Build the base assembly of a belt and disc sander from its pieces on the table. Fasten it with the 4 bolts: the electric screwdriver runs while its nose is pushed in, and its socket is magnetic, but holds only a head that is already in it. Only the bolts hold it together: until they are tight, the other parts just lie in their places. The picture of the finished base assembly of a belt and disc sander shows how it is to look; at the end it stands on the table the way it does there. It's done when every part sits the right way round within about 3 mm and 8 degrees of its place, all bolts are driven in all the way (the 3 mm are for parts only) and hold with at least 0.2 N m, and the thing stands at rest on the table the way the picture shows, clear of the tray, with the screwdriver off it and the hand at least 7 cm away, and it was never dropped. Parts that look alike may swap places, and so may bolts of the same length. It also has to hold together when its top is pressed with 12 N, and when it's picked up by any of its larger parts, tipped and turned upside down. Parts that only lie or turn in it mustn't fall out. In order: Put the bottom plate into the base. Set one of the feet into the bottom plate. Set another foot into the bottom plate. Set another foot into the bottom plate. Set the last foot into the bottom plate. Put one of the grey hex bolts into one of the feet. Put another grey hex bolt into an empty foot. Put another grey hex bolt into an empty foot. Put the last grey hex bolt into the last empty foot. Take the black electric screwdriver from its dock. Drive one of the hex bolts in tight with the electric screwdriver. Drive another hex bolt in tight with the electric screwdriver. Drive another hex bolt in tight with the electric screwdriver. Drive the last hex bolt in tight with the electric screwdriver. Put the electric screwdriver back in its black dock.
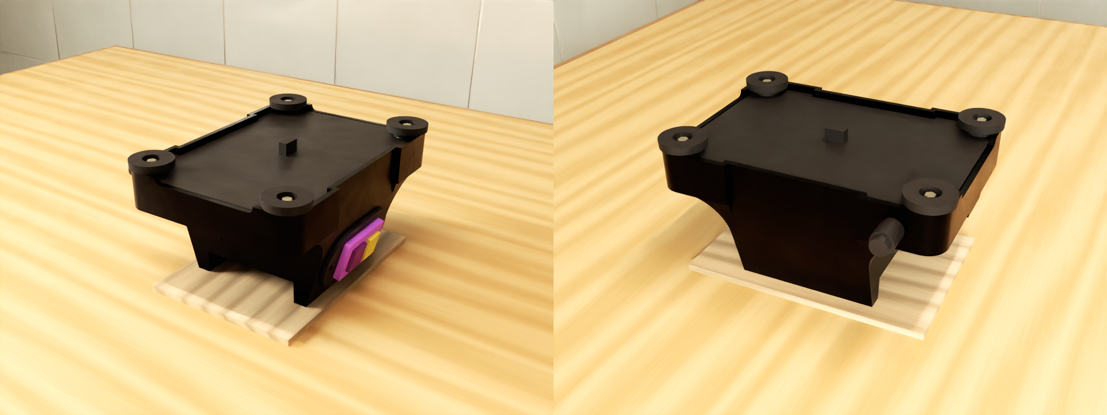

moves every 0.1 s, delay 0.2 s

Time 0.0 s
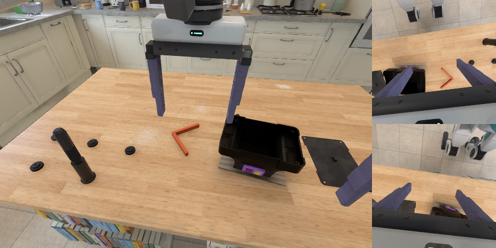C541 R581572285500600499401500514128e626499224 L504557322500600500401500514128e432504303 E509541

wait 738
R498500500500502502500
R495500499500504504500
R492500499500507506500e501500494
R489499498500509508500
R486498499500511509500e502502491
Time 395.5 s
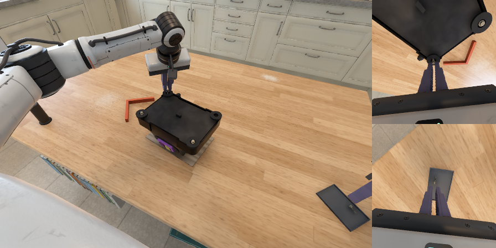C547 R619628301500600499408500461009e624557226 L480602393488591538406501467007e425546326 E525547

L500505500
L500504500
hold
hold
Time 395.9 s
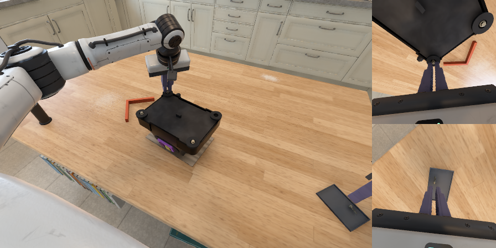C547 R619629301500600499408500461009e624557226 L480604393488592538406501467007e425546326 E525547

hold
hold
hold
hold
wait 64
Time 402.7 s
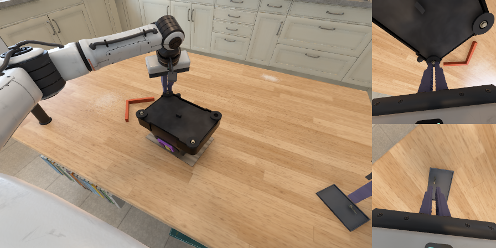C547 R619629301500600499408500461009e624557227 L480604393488592538406501467007e425546326 E525547

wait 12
R501503496
R503507491500499500500
R506512486
R507516483500498500500
R505517488
R502515495
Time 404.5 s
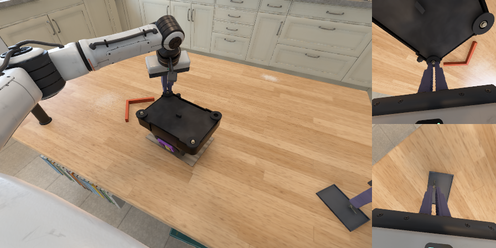C547 R621632297500600499408500460009e625558221 L480604393488592538406501467007e425546326 E525547

R500511499
R500507500
R500504500
hold
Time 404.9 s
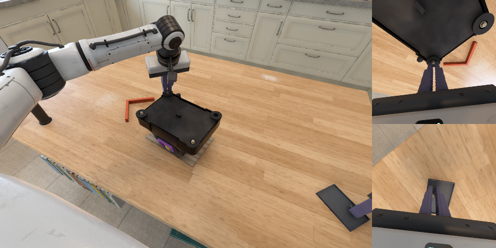C547 R622638294500600499409500459009e625560220 L480604393488592538406501467007e425546326 E525547

hold
R500500500500500500491
hold
hold
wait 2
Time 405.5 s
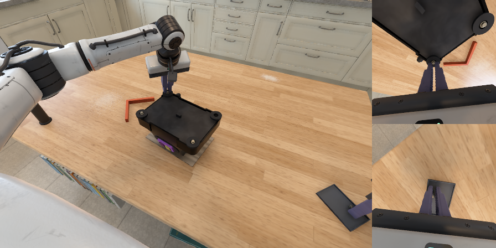C547 R621639294500600499409500459009e625560220 L480604393488592538406501467007e425546326 E525547

hold
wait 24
L500501500499500500514
L500501500499500500510
hold
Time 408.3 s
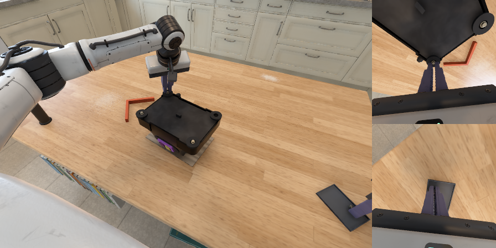C547 R622639294500600499409500459003e625560220 L480604393488592538406501467007e425546326 E525547

hold
hold
hold
L500499500
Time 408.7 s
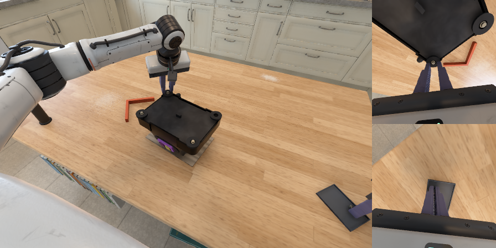C547 R622639294500600499409500459003e625560220 L480604393488592537406501467017e425546326 E525547

L500494500
L500486500
R500495500 L506478496500502499500
R499487500 L514472489500506497500
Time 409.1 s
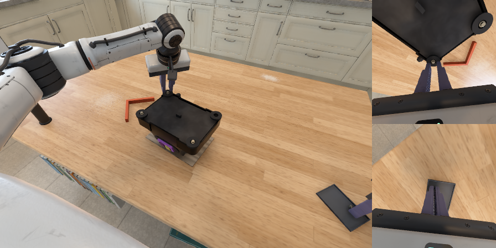C547 R622639294500600499409500459003e625560220 L480601393488592538406501467017e425545326 E525547

R493478503502500500500 L523473482499512493500
R484471508503499501500e503489499 L531479477498518490500
R473470514506498502500 L535485474498522488500
R464474519510497502500 L536488473498523488500
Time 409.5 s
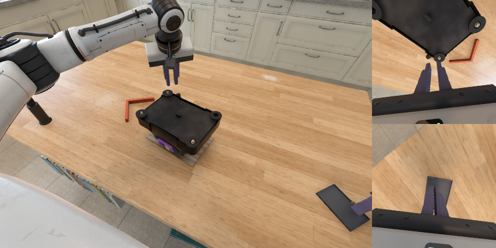C547 R618630296500600502409500459003e626557220 L489591386503593538402510484017e422543326 E525547

R457478522513497503500 L535491473498522488500e489502496
R455481523514497504500 L535491473498522488500
R454482523514496504500 L534493472498523487500
R453484523514496504500 L533494472498523487500
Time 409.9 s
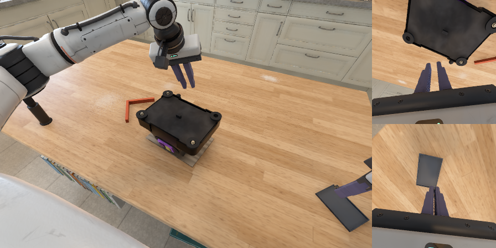C547 R601621305496598519411505455003e626557220 L505587374531590530405527517017e418545324 E525547

R453484524514496504500 L533493471498522487500
R453484524515496504500 L534493471498522488500
R453484524515496504500 L534495470498523488500
R453483523514496504500 L534496470498522488500
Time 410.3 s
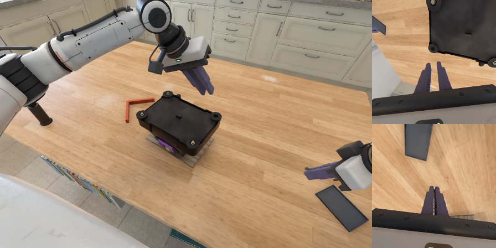C547 R580614315489592539413510452003e624560222 L519584362555583512423544546017e417550323 E525547

R454481523514496503500 L534497469498522487500
R455479524514496503500e491508519 L534499468498522487500e516514502
R459479523512497503500 L532503469498519489500
R465479521508498502500 L529507471499515492500
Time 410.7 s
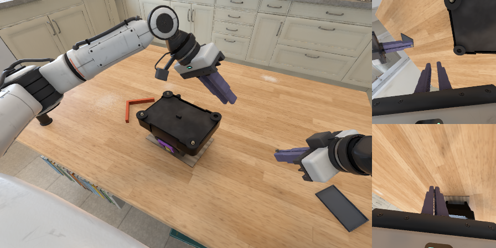C547 R559605325482581556415516449003e620564230 L534582348570571489452558566017e423555324 E525547

R475481517505498502500 L523508477499510495500
R485486511 L514509485
R493492505501500500500 L506507493
R498497502 L502503497
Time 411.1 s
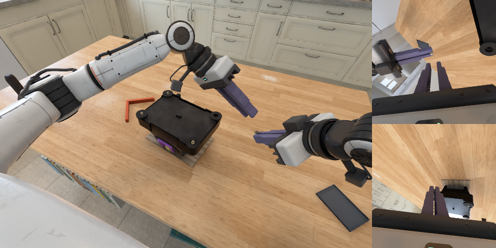C547 R548597332478575562416518448003e616564239 L544585338572565477467562571017e430560324 E525547

hold
hold
hold
hold
hold
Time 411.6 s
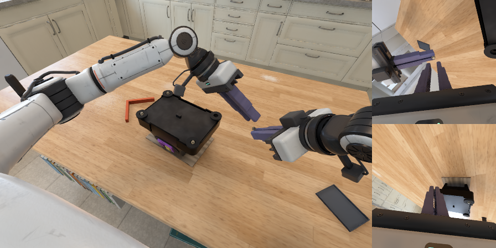C547 R547596333478575562416518449003e615564240 L545586338572565477467562571017e430561324 E525547

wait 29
L501503499499501499500
L502507497498501498500
L503509495
L504508495499500499500
L503507496
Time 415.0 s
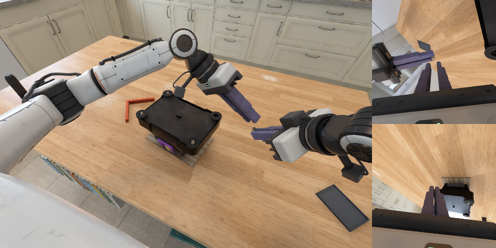C547 R547596333478575562416518449003e615564239 L545588337573563475469564570017e430563323 E525547

L502505497
L501503498
hold
hold
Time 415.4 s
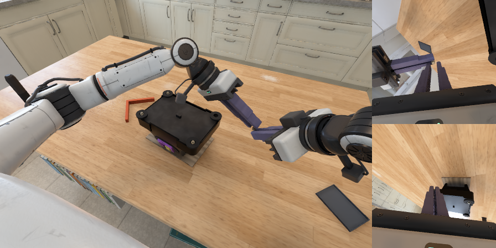C547 R547596333478575562416518449003e615564239 L547591335574563475469564570017e430564322 E525547

L500500501500500500483
hold
L500499500
hold
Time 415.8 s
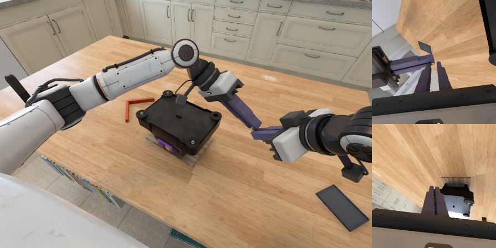C547 R547596333478575562416518449003e615564239 L547591335574563475469564570017e430564322 E525547

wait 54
R500500500500500500515
R500500500500500500512
hold
hold
hold
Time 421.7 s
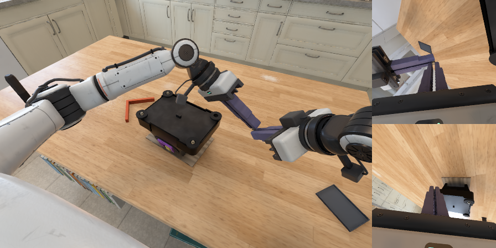C547 R547596333478575562416518449003e615564240 L547591335574563475469565570007e430564322 E525547

hold
R500498498 L499498501
R502493494 L496492505
R506487488 L491488511502501501500
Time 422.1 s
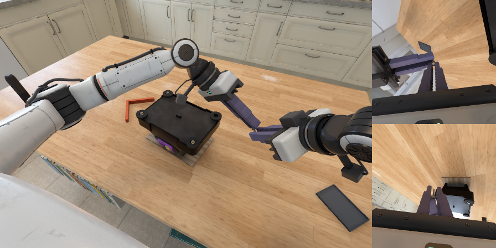C547 R547596333478575562416518449015e615564239 L546591335574563475469564570007e430564323 E525547

R511482480498502501500 L485490516506502505500
R518480474496506501500 L482496521512503510500
R526480469492510501500 L480503525517505513500
R532481466489513501500 L479508528520505516500e505476507
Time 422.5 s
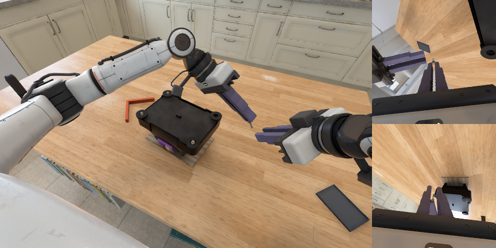C547 R551590326479576562415517451015e620560234 L541587341570568478467558575007e430559324 E525547

R534483465488515502500 L478512529521505517500
R535485465488515502500 L479513529521505516500
R537487465488515501500e511480479 L481515526519505515500
R537488466488515501500 L484515522516504513500
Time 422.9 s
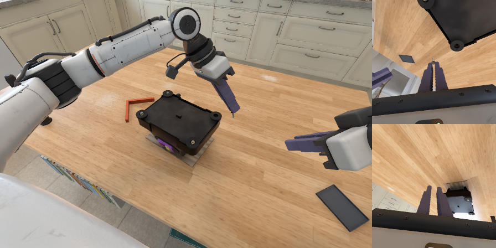C547 R565582312489584553406509467015e625552227 L532591353550586496464525590007e432550327 E525547

R537488466488515502500 L489516514511502508500
R538488466488515502500 L495514507506501504500
R537489465488515502500 L498508503
R535490466489513501500
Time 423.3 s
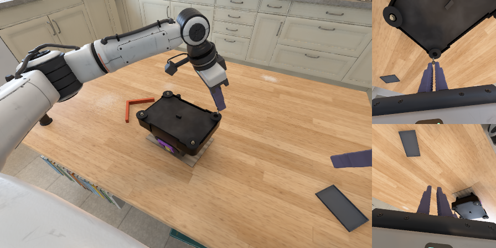C547 R581577297497592539401503487015e629545217 L526598361536592512467501594007e433549327 E525547

R532491470492510501500
R527492476494507501500
R519494483496504500500
R511496490
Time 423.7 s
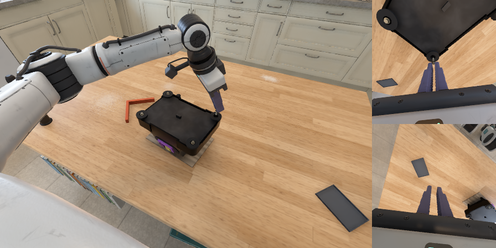C547 R596573283501596527400500504015e630542206 L526599361535593513467500594007e433549327 E525547

R505498496
hold
hold
hold
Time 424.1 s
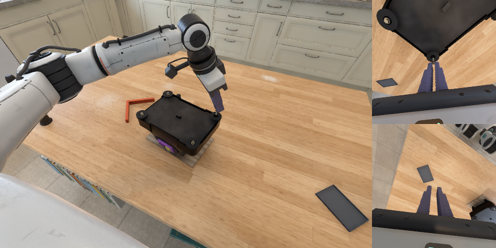C547 R600571280502597525400500506015e631541203 L526599361535593513467500594007e433549327 E525547

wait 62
L500501500500500498500
L499502500501500495500
L498502500502500492500
R500500500 L497502499503500491500
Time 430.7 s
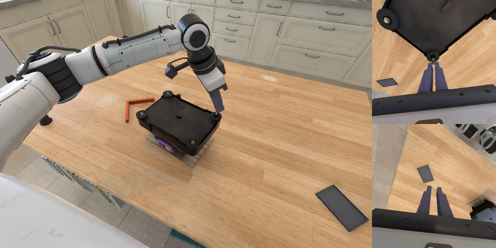C547 R600571280502597525400500506015e631541204 L526599361537592513467500594007e430550327 E525547

L497502500503500491500
L498502500502500491500
L498503499502500491500
L498503499503500491500
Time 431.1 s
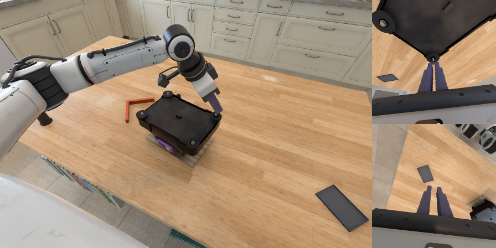C547 R600571280502597525400500506015e631541204 L525600361549586517467501594007e421554324 E525547

L498501499504500490500
L498501499503500490500
L498502499503501491500
L498502499503501492500
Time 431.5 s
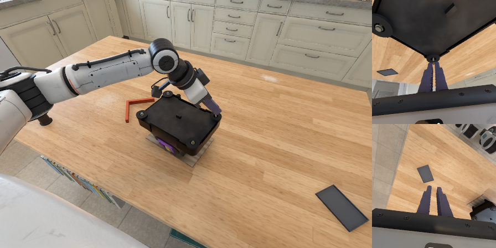C547 R600571280502597525400500506015e631541204 L524601361561577521467501594007e413558319 E525547

L498502500502500495500
L499502500
L499501500
L499502499
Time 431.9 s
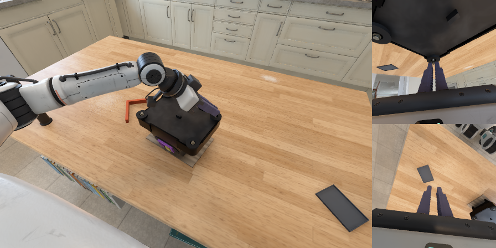C547 R600571280502597525400500506015e631541204 L523602360568570523468501595007e408560317 E525547

L498502499
L498501499499500501500
L500501500498500505500
L502501501497500509500
